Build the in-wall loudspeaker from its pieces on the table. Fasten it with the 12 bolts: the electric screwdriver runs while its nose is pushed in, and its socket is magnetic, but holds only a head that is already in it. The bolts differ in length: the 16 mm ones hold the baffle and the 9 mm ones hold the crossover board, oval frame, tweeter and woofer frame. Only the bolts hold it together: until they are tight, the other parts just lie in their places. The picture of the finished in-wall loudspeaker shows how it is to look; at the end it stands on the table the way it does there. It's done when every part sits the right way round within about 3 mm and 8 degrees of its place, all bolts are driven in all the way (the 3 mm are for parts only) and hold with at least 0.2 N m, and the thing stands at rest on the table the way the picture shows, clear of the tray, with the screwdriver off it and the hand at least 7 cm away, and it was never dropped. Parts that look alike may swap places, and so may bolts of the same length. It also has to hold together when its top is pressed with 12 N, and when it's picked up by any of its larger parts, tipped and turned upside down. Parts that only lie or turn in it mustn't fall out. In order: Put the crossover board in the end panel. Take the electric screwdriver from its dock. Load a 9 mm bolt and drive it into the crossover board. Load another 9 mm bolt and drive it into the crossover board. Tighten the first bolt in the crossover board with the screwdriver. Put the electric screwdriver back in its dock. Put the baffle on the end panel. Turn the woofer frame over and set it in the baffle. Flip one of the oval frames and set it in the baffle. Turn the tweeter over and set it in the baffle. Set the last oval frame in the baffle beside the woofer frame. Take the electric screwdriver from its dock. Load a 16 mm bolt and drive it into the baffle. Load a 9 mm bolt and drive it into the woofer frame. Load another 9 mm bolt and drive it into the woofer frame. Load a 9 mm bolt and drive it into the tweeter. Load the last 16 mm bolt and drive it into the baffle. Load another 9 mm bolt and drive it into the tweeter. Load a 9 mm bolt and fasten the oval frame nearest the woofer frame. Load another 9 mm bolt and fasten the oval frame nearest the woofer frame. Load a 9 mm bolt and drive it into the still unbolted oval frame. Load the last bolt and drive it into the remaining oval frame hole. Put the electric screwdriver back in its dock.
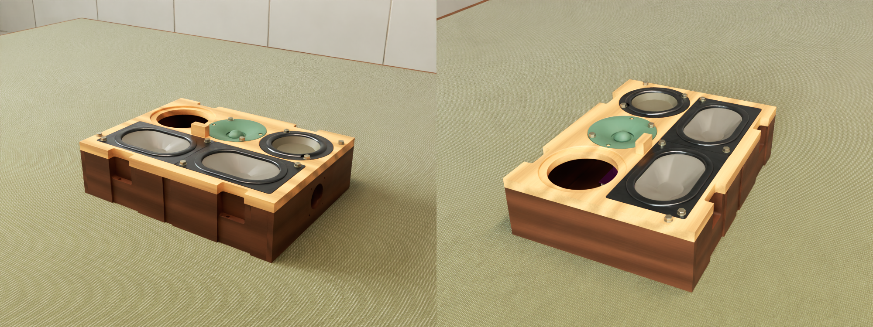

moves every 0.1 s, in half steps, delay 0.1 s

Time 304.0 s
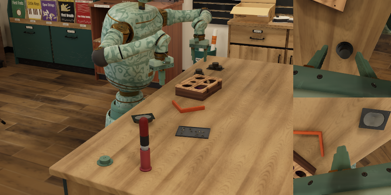C522 R510674716505600499415504447000e440635711 L570686855499600499414500551067e583631925

L506532552
L501518528500498500500
L500508513
L500502506
hold
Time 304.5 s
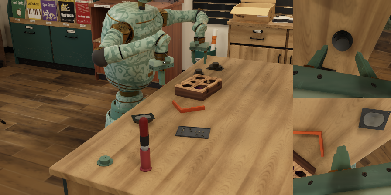C522 R510674716505600499415504447000e440635711 L571691863498600499413499550067e579633934

hold
hold
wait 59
L500504500500500500494
L500520500
L499536502500500500495
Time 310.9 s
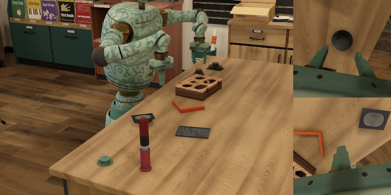C522 R510674716505600499415504447000e440635711 L571692863498600499413499550061e579634933

L497540501
L497534501
L497520501
L499508502
hold
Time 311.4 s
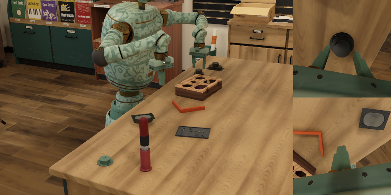C522 R510674716505600499415504447000e440635711 L570700863498600499413499550056e579638933

hold
L498500499
hold
hold
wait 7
L499504502
